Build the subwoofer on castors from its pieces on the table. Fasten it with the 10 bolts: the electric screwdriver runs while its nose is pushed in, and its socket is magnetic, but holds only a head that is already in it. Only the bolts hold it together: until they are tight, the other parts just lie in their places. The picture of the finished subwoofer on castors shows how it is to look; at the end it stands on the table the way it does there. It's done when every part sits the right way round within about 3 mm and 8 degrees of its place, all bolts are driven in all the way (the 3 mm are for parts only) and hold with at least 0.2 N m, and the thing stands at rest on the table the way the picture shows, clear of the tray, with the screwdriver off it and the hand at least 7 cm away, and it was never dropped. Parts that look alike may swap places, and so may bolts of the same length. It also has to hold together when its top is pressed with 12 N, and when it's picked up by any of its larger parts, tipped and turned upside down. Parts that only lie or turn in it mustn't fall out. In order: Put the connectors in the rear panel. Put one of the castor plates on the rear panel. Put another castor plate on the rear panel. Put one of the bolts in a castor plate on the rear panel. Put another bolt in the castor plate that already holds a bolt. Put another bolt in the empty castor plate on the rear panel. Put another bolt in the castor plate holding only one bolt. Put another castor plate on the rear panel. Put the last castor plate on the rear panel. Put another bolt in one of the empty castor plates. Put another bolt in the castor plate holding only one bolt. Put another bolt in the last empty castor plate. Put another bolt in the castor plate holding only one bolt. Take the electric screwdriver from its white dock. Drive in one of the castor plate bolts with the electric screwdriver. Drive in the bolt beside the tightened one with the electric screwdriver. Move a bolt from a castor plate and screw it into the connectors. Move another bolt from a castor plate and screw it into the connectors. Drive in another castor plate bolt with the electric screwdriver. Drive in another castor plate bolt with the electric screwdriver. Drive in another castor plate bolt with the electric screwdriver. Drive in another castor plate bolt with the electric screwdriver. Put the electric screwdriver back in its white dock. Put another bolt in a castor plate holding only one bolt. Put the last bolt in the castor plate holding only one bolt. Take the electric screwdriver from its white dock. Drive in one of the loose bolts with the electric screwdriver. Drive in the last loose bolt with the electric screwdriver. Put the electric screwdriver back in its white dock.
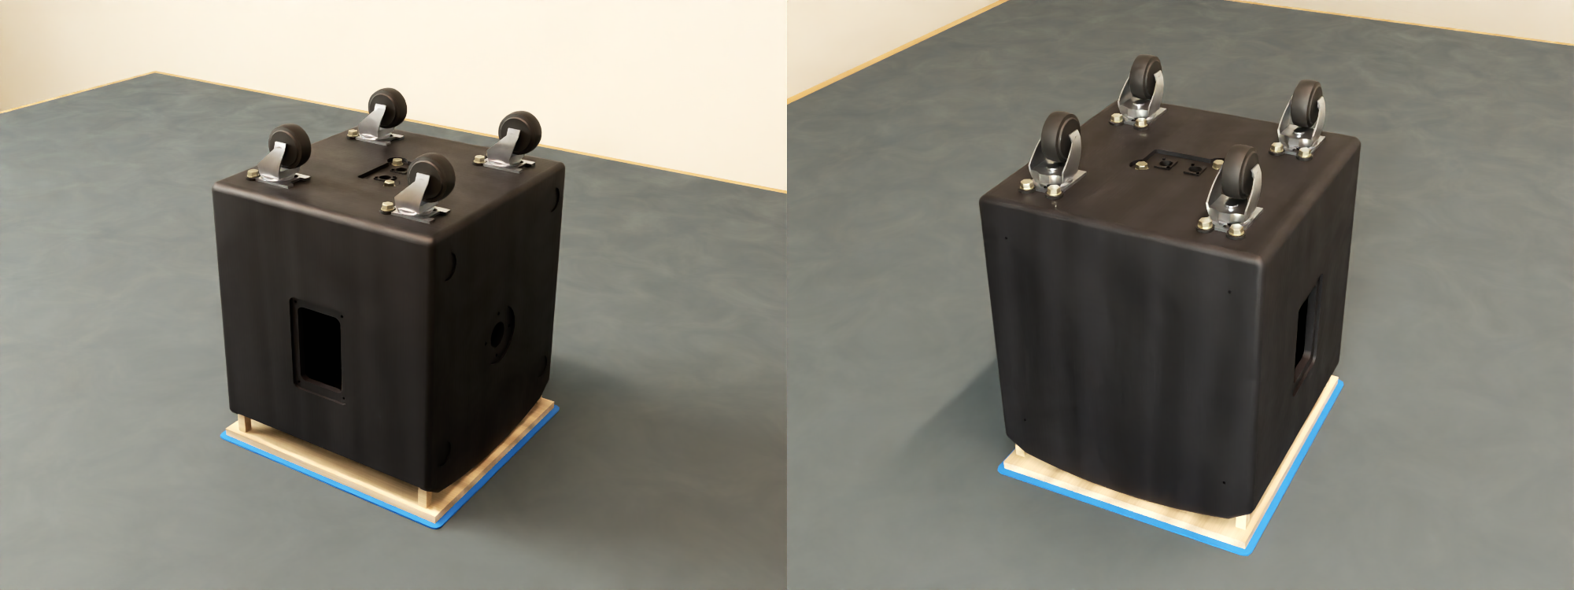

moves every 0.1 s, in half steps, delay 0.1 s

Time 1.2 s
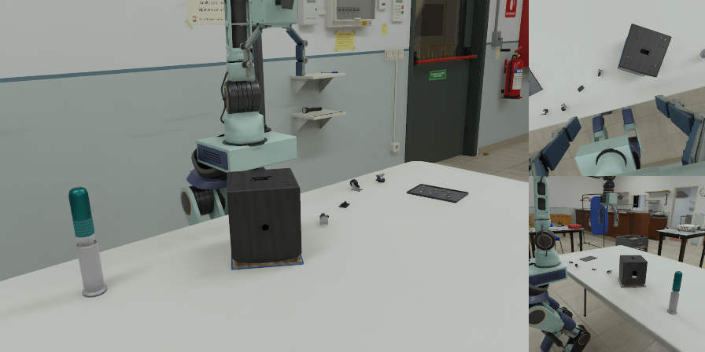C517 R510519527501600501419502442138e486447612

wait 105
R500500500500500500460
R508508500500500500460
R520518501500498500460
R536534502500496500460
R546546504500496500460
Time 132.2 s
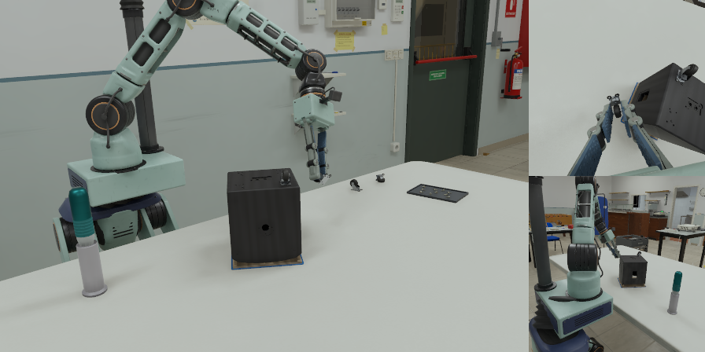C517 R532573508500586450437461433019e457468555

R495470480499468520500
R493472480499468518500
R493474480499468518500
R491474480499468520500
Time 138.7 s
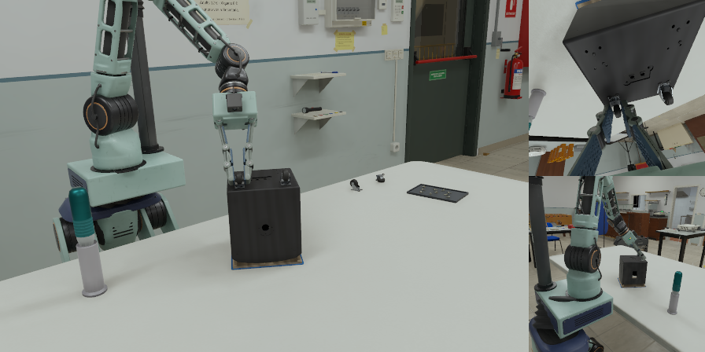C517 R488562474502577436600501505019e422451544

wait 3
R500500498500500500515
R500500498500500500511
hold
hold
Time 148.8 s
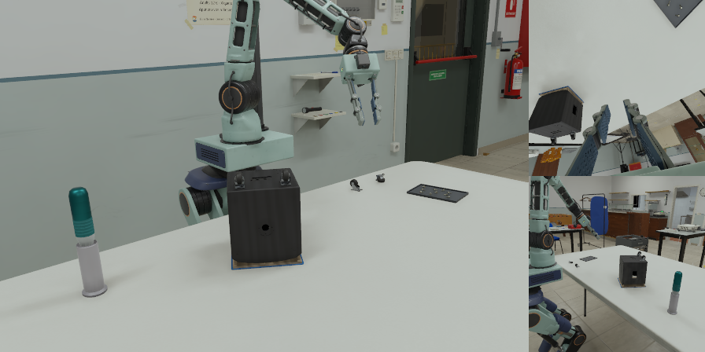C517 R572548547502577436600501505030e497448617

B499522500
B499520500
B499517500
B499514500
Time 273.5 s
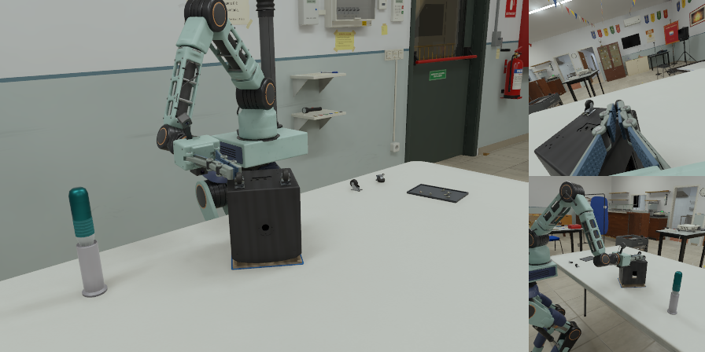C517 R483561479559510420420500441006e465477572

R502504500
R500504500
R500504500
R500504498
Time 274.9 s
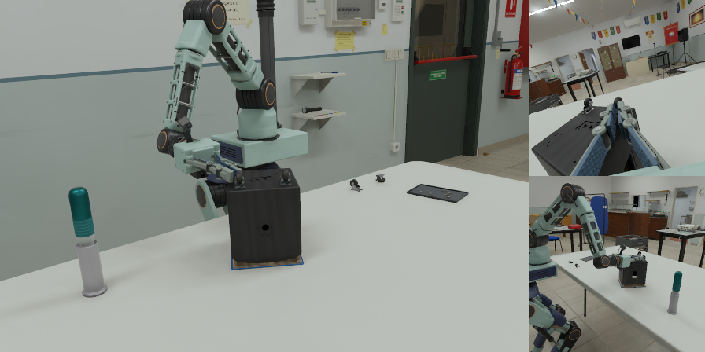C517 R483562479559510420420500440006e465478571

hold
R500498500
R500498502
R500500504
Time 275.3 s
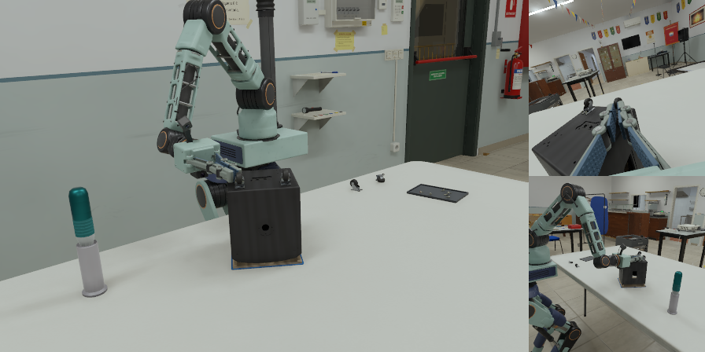C517 R483562479559510420420500440006e465478571

hold
R500502500
hold
R502502498
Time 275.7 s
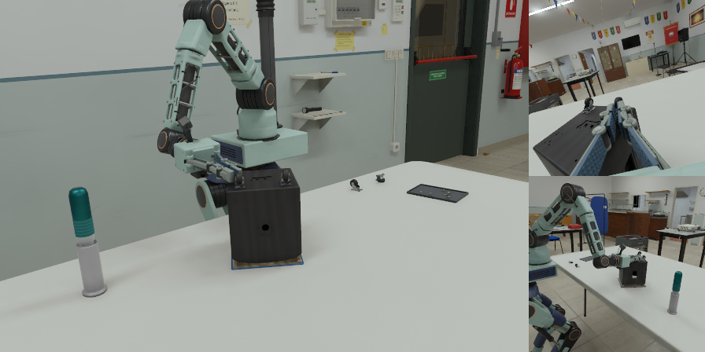C517 R483562479559510420420500440006e465478572

hold
R502500498
R500500498
hold
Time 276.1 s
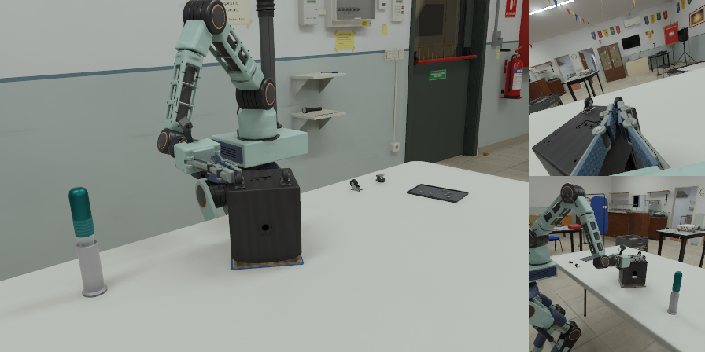C517 R483563479559510420420500441006e465478571

R498500498
R496500498
R496500500
R496500502
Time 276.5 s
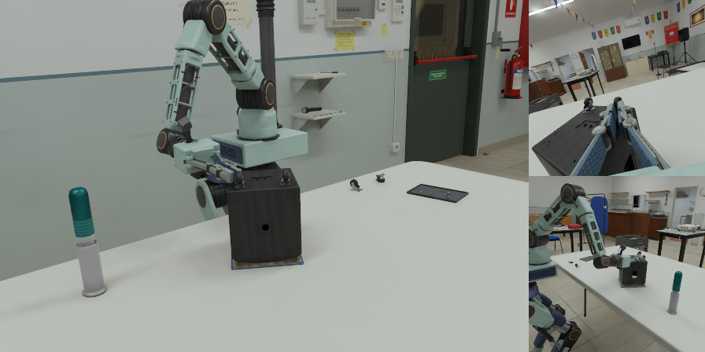C517 R483563479560510420420500440006e465479571

R498500502
R500500502
R502500502
R502500500
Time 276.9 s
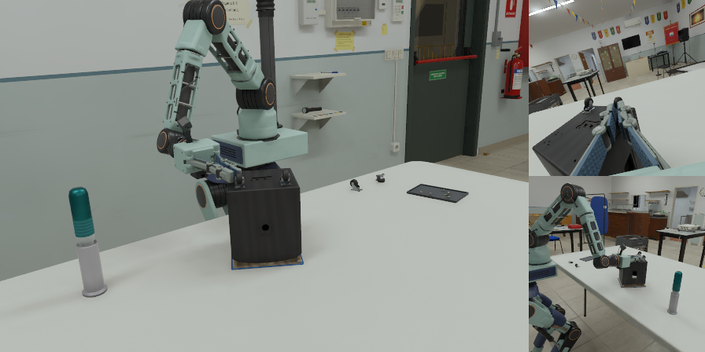C517 R483563479559510420420500440006e465478571

R500502498
hold
R500504500
R500504500
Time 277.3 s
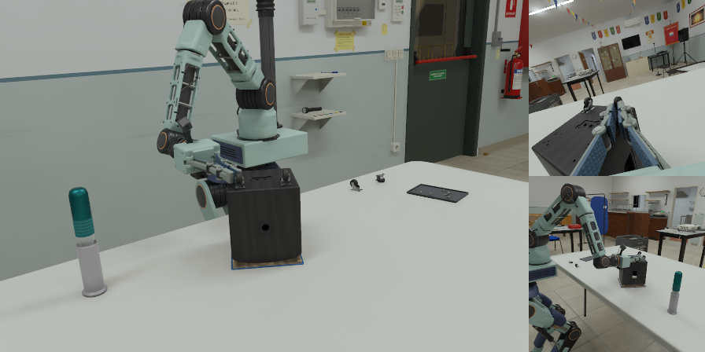C517 R483563479559510420420500440006e465479571

R500504500
R500504500
hold
R500504500
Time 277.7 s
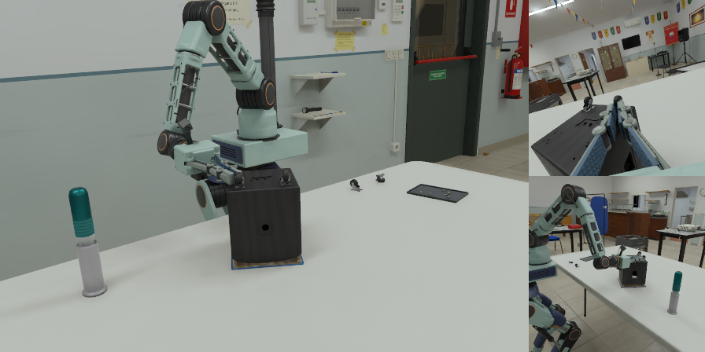C517 R483564479559510420420500440006e464479571

hold
hold
hold
hold
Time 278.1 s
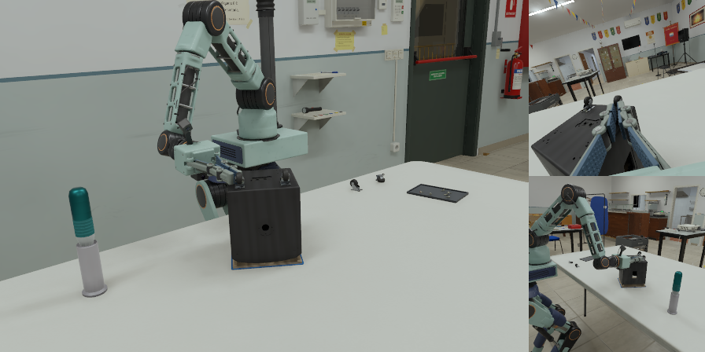C517 R483564479559509420420500440006e464479571

hold
hold
R500504500500500500504
hold
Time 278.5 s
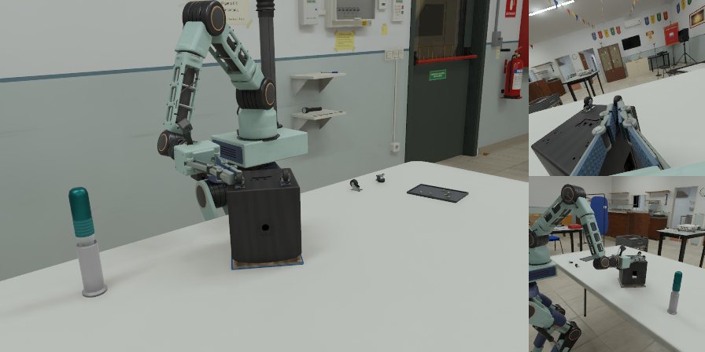C517 R483564479559509420420500440010e464480571

hold
hold
hold
hold
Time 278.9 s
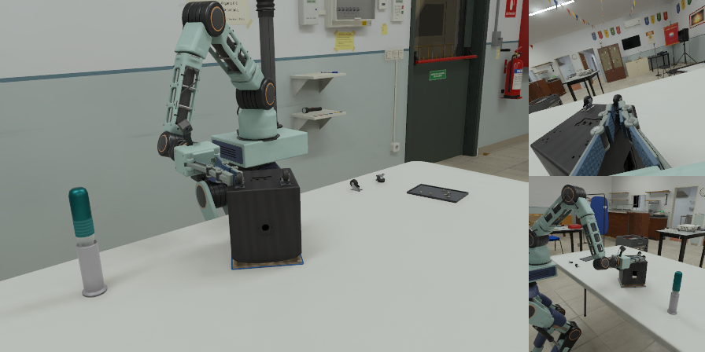C517 R483564479559509420420500440011e464480570

hold
hold
hold
hold
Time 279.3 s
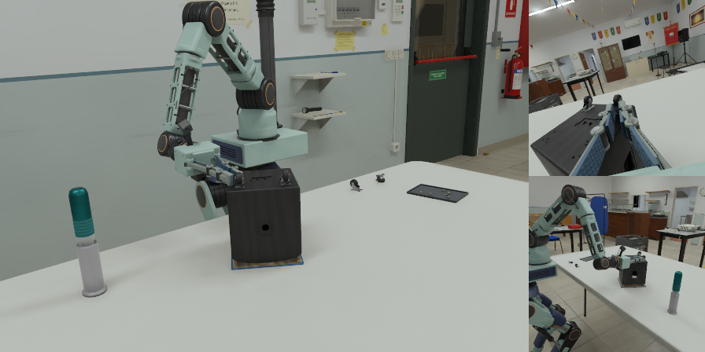C517 R483564479559509420420500440011e464480570

hold
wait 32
R496488504502500500500
R493474512502498498500
R505464524506492498500
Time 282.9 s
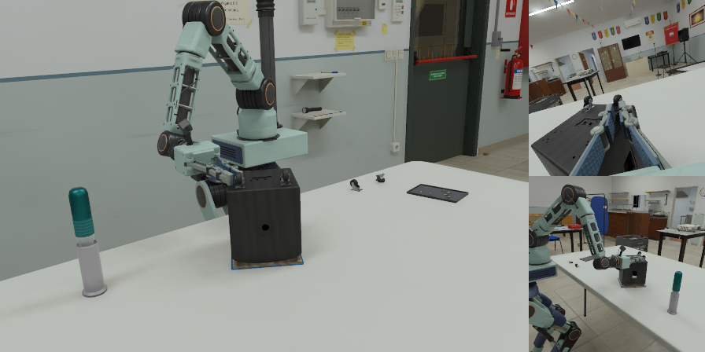C517 R483563479559510420420501440010e464479571

R526466529510486495500
R552476533516480493500
R572490536520476493530
R582496536522476493500
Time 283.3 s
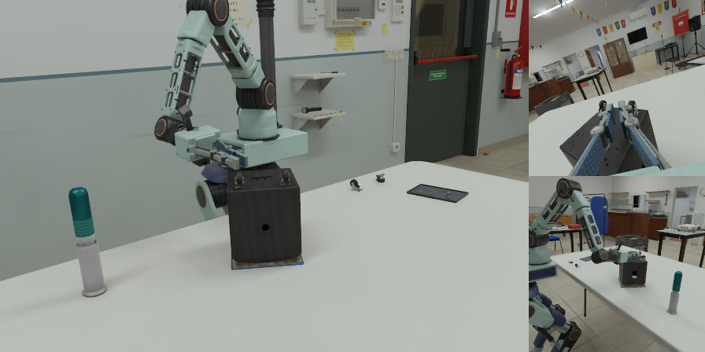C517 R488557485567513427426508434010e467472577

R586496536522474493500
R588498536524474495500
R584502536524476497500
R584504542524476499500
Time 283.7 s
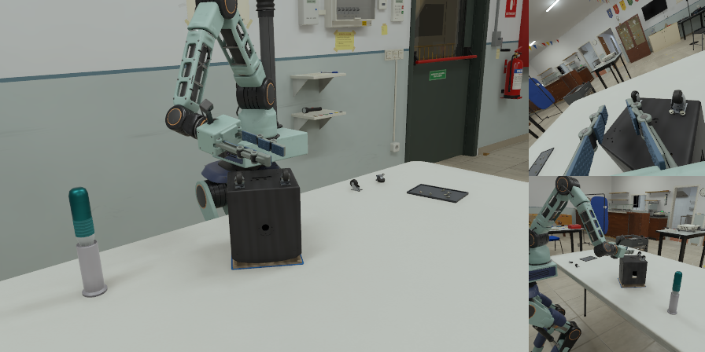C517 R507556493580521443440523424041e474468579

R584504544524476501500
R582506546524476501500
R579506548524478503500
R573506548524478505500
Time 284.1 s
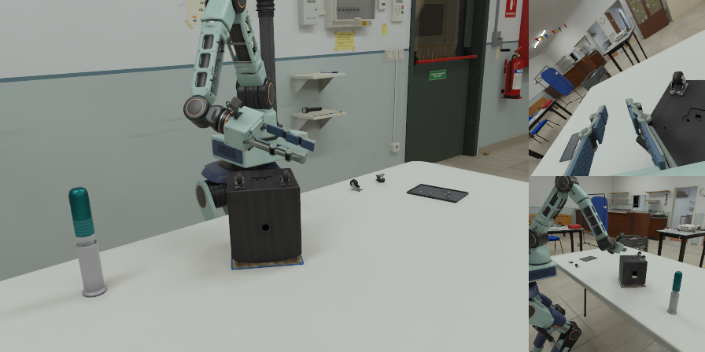C517 R527558505589530465455540420040e482464581

R569504549524478507500
R565504551526478509500
R561504557527476511500
R557504563527478515500
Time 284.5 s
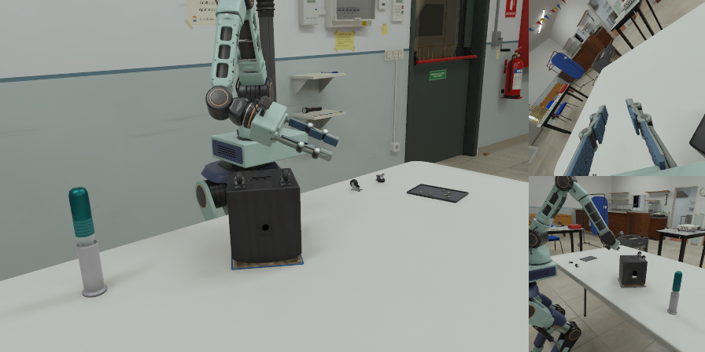C517 R541559515591539484464551422040e487462583

R555506565525478517500
R554508569523480517500
R550512572523480519500
R546512574521482521500
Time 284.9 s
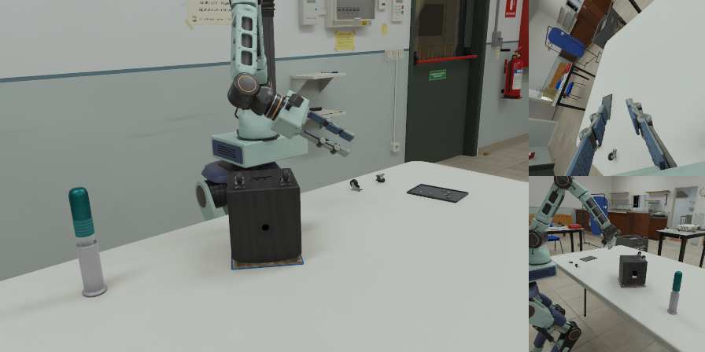C517 R553560529586550506469561427040e494460587

R542514574521482523500
R536514572519482527500
R529514565516482529500
R525514567514484531500
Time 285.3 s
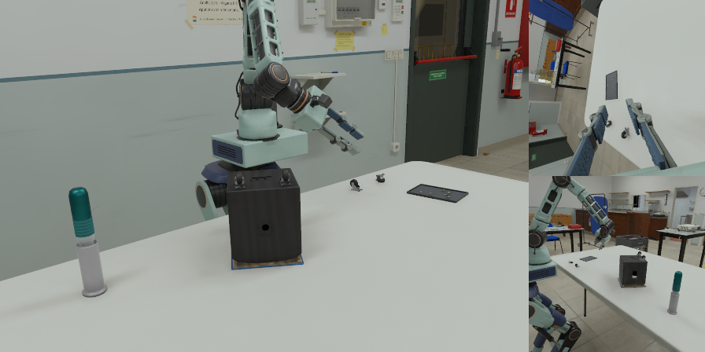C517 R562564547572564528466566433040e502457593

R522512569512486531500
R516514571508486534500
R512518569504486534500
R509518566500488536500
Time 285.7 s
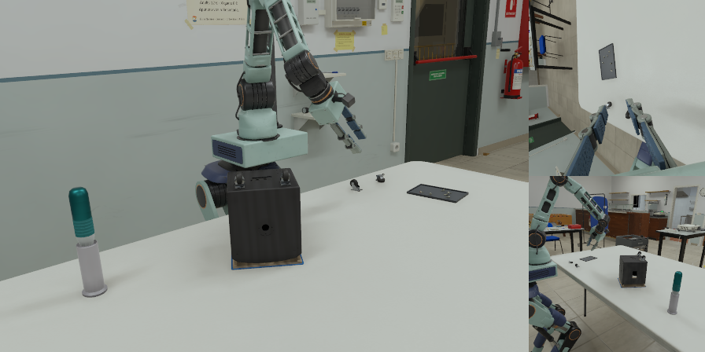C517 R566567561554575538459563434040e506455598

R505516558496490536500
R501514554490490537500
R498514548486492535500
R498512544482492531500
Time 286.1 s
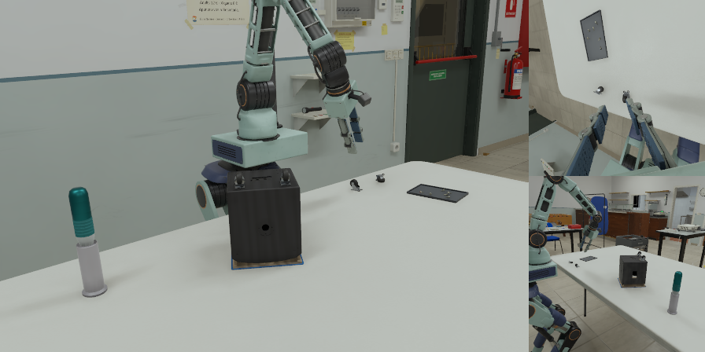C517 R567571574528588539449548429040e510452606

R498512538477494527500
R502510534471496524500
R506510534467496520500
R512508531469496514500
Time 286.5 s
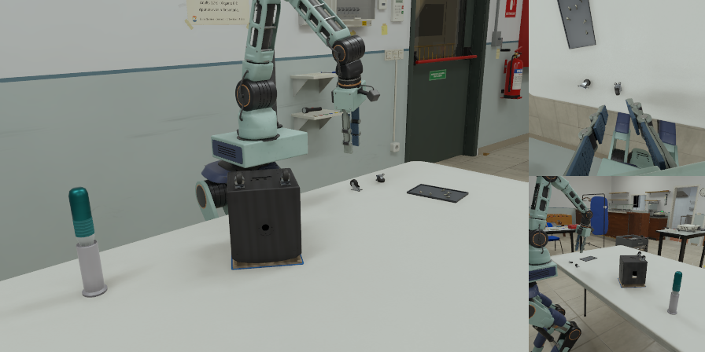C517 R566573583505598520445520419040e510450618

R517508527470496508500
R515504517480498503500
R506502508492500500500
hold
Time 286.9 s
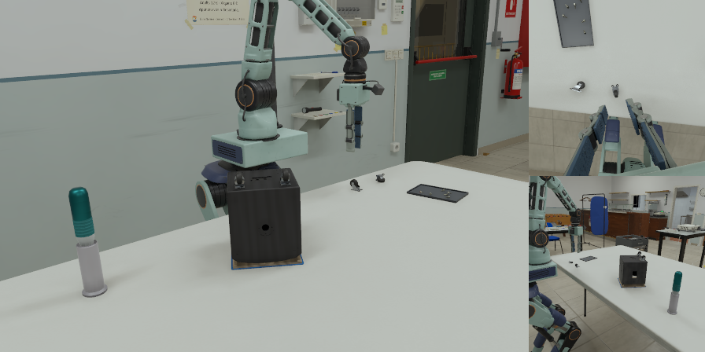C517 R569575588500600502446502416040e510449623

hold
hold
hold
hold
hold
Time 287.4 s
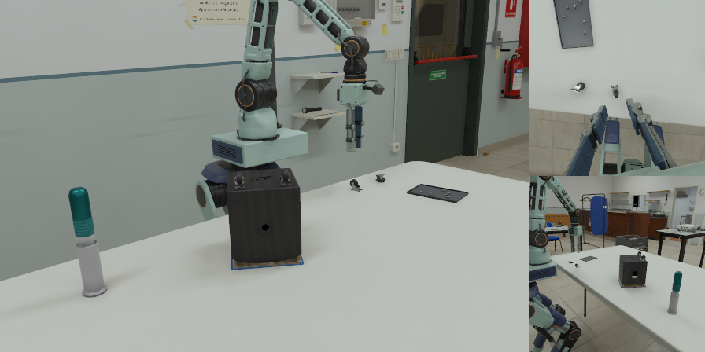C517 R569575588500600502446502416040e509449623

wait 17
R500500500500500500494
R506508494504502504500
R513516489511502511500
R519526485517504519500
R519530483519506523500
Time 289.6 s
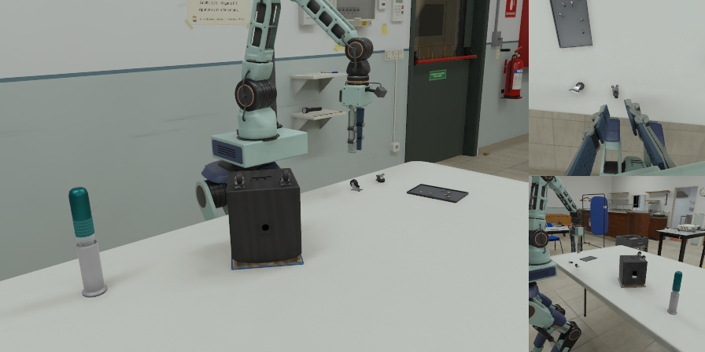C517 R571577586494600507445503417034e518452615

R519530483521506527500
R519528485522506529500
R521530485522504529500
R519530487521504527500
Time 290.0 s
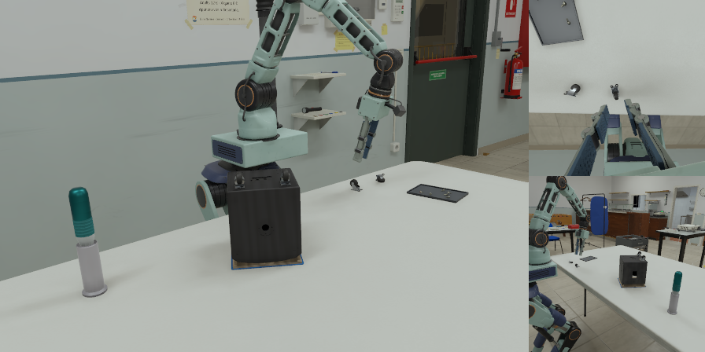C517 R574583583477595522440504420034e532460604

R517534487519504527500
R517538487520504529500
R512542491515502525500
R506546496511502519500
